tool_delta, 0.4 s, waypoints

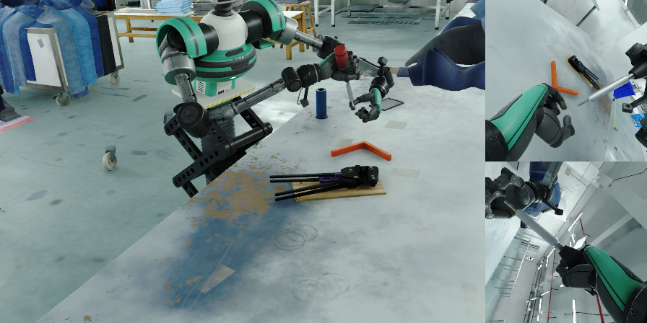R 331 461 1533, 90 7 -44, 44 -32 84, 0, tips 37 65 102, 19 34 73, 5 32 73, -9 28 70, -21 27 69. L 318 638 1645, -93 22 -28, -34 -33 88, 5, tips 18 -33 106, 18 -62 108, 7 -43 74, -10 -40 66, -21 -39 59. Base. Camera 720, -4 43 90, 100 9 0

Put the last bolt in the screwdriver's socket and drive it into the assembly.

R487477514505501493500t498506497i503511480m500510482r499512481l499514479 L509509485500500500499t500500500i500500500m500499499r500499499l500499500 B500500500
